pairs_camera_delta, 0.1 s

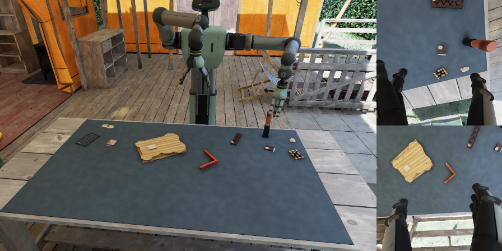R 36 -233 1305, 0 86 52, 99 6 -9, 126, tips 0 -75 145, 23 74 147, 0 74 147, -23 74 147. L 547 -96 1486, -1 87 49, 48 -42 77, 126, tips 0 76 145, 23 -102 129, 0 -74 147, -23 -102 129. Base. Camera 987, 0 -86 -52

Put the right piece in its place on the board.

R: position x=+0 y=+0 z=+0 index index_x=+0 index_y=+0 index_z=+0 middle middle_x=+0 middle_y=+0 middle_z=+0 ring ring_x=+0 ring_y=+0 ring_z=+0 | L: position x=+0 y=+13 z=+8 thumb thumb_x=+0 thumb_y=-3 thumb_z=+0 index index_x=+0 index_y=+0 index_z=+0 middle middle_x=+0 middle_y=+4 middle_z=+0 ring ring_x=+0 ring_y=+0 ring_z=+0 | base forward=+0 left=+0 turn_left=+0.0
